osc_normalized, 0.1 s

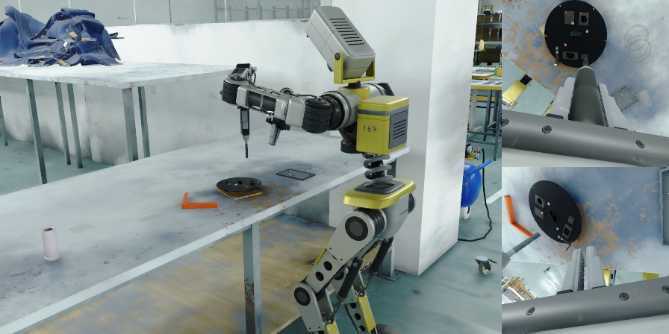R 472 -106 170, -4 51 -86, -16 -85 -50, 6. L 500 26 263, -1 -1 -100, 53 -85 0, 30. Base. Camera -794 1528 649, 62 -73 -27, -77 -64 -3

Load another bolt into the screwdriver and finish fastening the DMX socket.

[-0.009, -0.079, -0.039, -0.064, 0.103, -0.235, 0.85, -0.045, -0.129, -0.044, 0.000, 0.000, 0.000, 0.63, 0.000, 0.000, 0.000]
